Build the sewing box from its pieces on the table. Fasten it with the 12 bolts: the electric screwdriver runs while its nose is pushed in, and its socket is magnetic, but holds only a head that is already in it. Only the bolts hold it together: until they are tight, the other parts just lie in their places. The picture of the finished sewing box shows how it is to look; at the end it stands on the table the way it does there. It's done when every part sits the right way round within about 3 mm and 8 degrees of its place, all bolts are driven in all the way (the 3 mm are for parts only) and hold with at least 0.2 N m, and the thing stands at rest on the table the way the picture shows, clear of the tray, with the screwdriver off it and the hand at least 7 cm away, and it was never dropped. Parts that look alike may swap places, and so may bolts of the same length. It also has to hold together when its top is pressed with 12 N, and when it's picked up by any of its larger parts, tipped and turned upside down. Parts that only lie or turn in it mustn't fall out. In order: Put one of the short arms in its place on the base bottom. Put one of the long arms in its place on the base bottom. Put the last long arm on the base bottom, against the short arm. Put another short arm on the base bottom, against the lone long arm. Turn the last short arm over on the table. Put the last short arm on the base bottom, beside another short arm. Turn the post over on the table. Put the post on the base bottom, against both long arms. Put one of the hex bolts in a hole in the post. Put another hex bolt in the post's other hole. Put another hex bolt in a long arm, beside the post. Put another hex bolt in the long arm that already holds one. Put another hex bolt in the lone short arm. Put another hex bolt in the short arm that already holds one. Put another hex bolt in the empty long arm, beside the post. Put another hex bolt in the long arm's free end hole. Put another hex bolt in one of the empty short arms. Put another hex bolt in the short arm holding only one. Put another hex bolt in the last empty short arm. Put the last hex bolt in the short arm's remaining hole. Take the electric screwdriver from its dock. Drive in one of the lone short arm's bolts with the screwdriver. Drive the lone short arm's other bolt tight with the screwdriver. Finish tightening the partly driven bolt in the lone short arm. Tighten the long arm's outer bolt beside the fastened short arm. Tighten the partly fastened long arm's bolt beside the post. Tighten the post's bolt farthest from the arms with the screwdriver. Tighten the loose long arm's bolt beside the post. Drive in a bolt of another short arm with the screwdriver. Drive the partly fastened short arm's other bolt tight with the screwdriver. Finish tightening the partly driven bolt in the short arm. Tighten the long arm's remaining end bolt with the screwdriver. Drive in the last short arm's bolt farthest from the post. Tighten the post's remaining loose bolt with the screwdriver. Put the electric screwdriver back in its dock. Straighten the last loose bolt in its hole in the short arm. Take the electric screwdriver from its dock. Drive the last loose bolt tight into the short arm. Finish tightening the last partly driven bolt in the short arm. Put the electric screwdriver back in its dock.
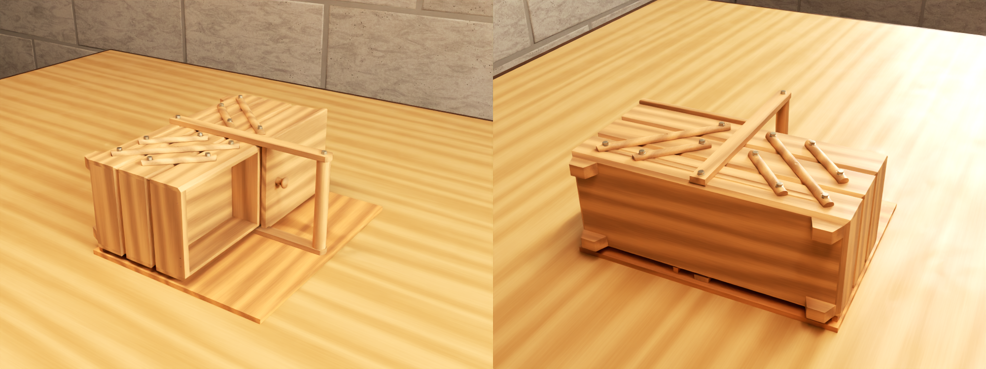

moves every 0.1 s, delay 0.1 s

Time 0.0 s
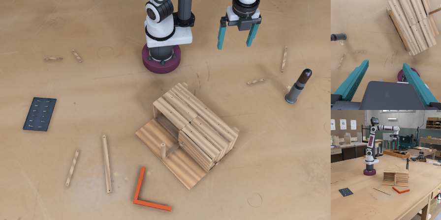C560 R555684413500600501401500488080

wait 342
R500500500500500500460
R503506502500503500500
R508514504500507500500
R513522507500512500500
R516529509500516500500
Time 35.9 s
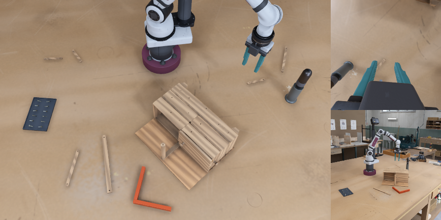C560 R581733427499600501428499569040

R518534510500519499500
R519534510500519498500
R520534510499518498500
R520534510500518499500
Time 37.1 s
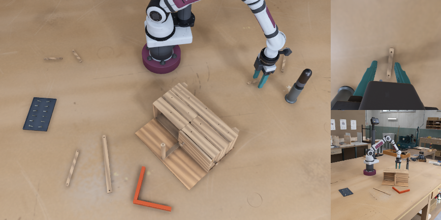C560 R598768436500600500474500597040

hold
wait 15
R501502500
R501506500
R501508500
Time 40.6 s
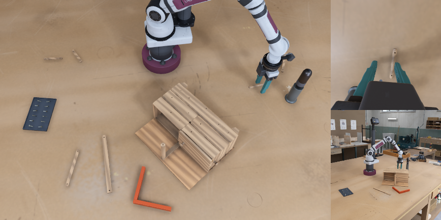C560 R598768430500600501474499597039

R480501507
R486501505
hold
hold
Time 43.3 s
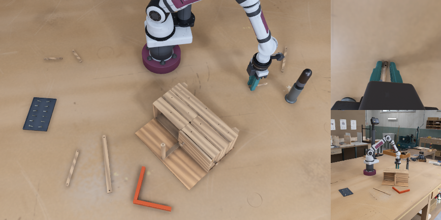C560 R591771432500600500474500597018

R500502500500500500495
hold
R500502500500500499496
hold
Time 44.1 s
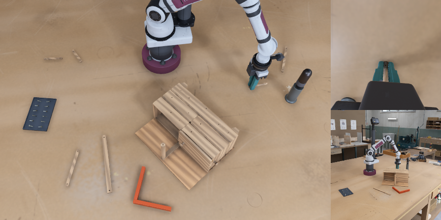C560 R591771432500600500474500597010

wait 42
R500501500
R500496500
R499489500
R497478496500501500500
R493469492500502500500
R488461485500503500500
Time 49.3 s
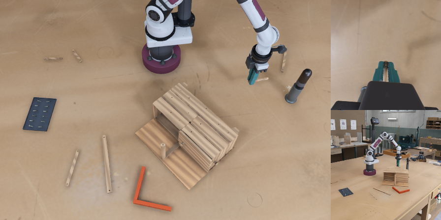C560 R582746422501600500481500598010

R467470466500505501500
R464479464500505502500
R462487462499505502500
R461493461499505501500
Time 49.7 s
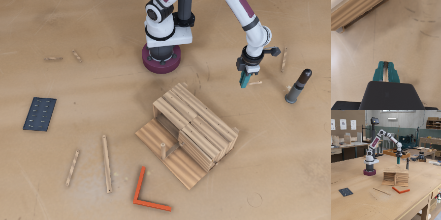C560 R568735408501600501488499599010

R459498460499505501500
R459500460499505502500
R460501462499505502500
R459501463499505501500
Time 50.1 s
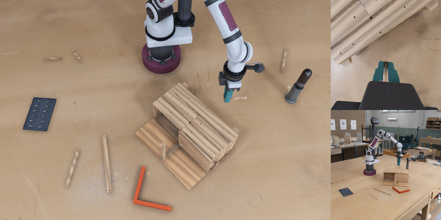C560 R553734393501600500495500600010

R459501463499505501500
R463504468499504501500
R470507474499503501500
R481512484
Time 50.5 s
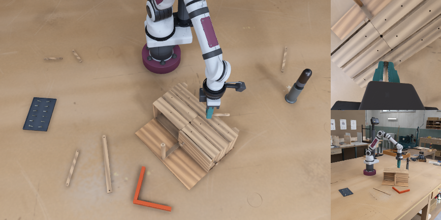C560 R537734378501600500502500600010

R492516493
R498511497
hold
R500500500
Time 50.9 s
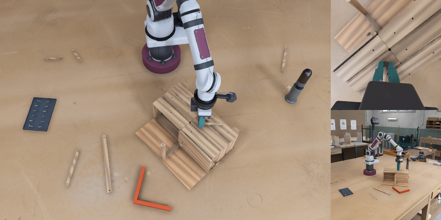C560 R532740373500600500503500600010

hold
hold
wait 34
R501500500
hold
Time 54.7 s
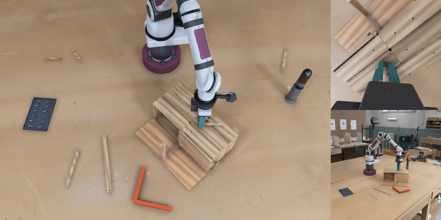C560 R532740373500600500503500600010

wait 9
R500501500
hold
R500501500
R500501500
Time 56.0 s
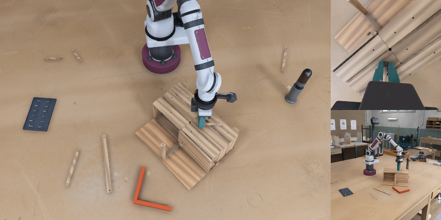C560 R532740373500600500503500600010

hold
hold
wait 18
R500500500500500500506
hold
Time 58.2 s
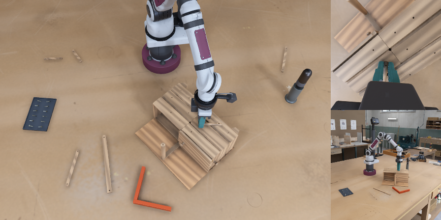C560 R532740373500600500503500600014

hold
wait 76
R500496500
R499490500500500500524
R493487498500498500500
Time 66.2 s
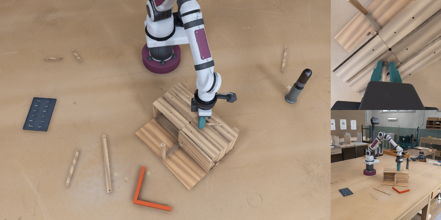C560 R532739373500600499503501600016

R483485494500495501500
R470489488500490501500
R458495484499486502500
R453499483499484502500
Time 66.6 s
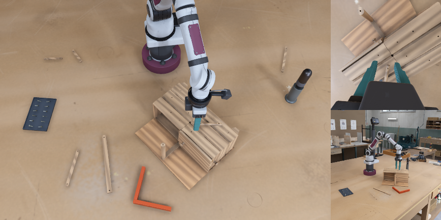C560 R522734369500600499492501600040

R451500483499483502500
R449501484499483503500
R449501484499484503500
R450501484499484503500
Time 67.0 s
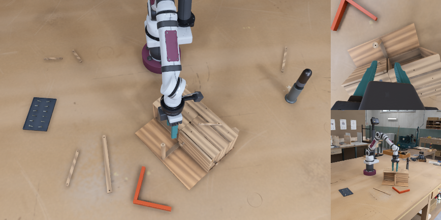C560 R504734363499600497470502595040

R449500485498483503500
R449501486498483503500
R449500486499483502500
R449502486499483502500
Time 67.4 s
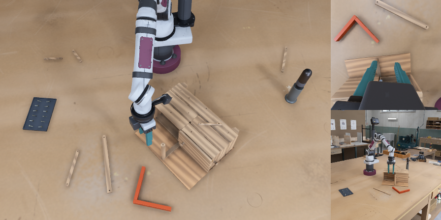C560 R479734356498600495445503583040

R448504486498483503500
R449506487498483503500
R451510488499483503500
R452515488499483503500
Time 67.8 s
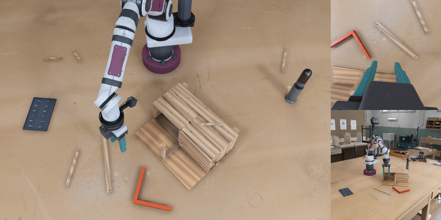C560 R457736350498600492425503567040

R453520489498482503500
R456525490498482502500
R458529491498483502500
R460533492498483503500
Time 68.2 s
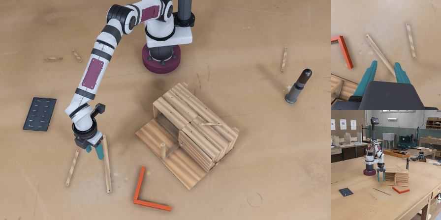C560 R438745346498599490411503545040

R461536494498483503500
R465536495498485502500
R470534495498487502500
R480530495498491502500
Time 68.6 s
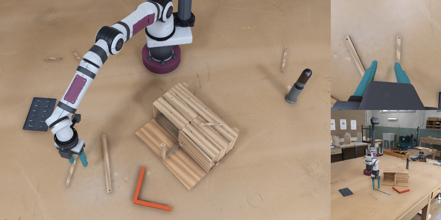C560 R422759343499599488403502522040

R490526497499496502500
R496516499
R499506499
hold
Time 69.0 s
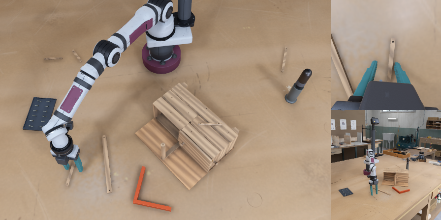C560 R418768343498599487401500516040

hold
hold
R500501500
hold
hold
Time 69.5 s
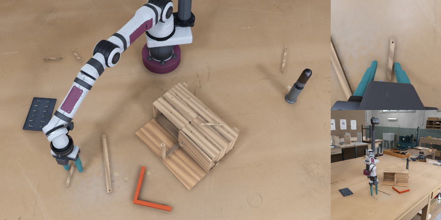C560 R418768342498599486401500516040

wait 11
R500501500
R500504501
R500506501500499500500
R500505500
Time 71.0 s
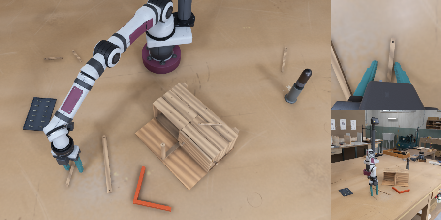C560 R418770343498599486401500516040

R501503500
R503502500
R505500499
R506497499
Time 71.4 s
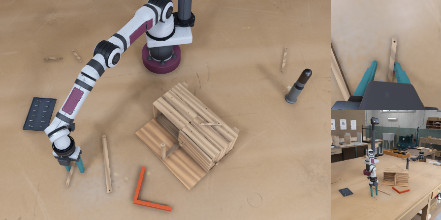C560 R419771342498599486401500516040

R506496499
R506497499
R506497499
R507498499
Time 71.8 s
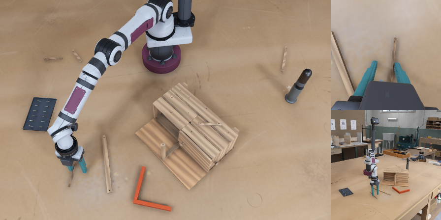C560 R422770342498599486401500516040

R507498499
R507498499
R506497499
R504495499
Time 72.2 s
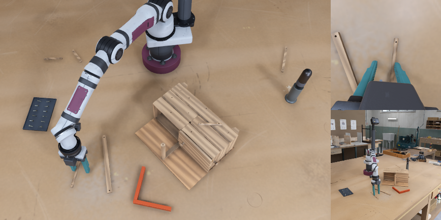C560 R425768341498599486401500516040

R502496505501500499495
R499498517504500499500
R496500528506500499500
R495502537508500499495
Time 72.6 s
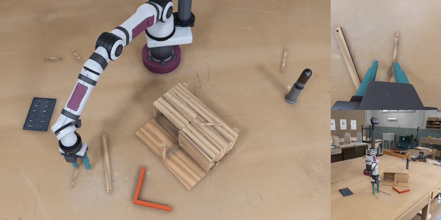C560 R425767348499600491401500516035

R496502536508500498500
R497501527506500498495
R498501516504500499500
R499501507503500500500
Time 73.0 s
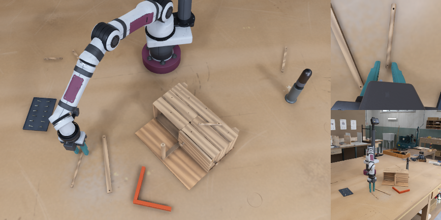C560 R423768360501600499401501516026

hold
hold
hold
hold
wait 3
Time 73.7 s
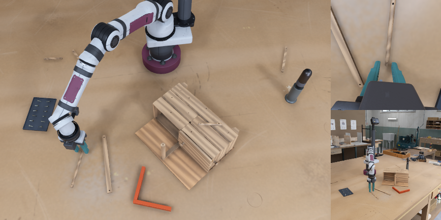C560 R423768360500600500401500516026

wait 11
R500500500500500500495
R499503500
R497507500
R498508500500500500496
R499507499
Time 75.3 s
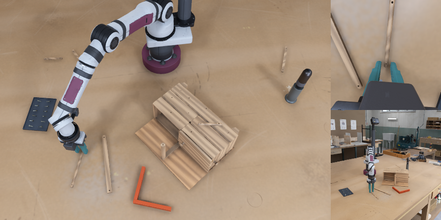C560 R422770360500600500401500516017

hold
hold
hold
R500501500499500500495
hold
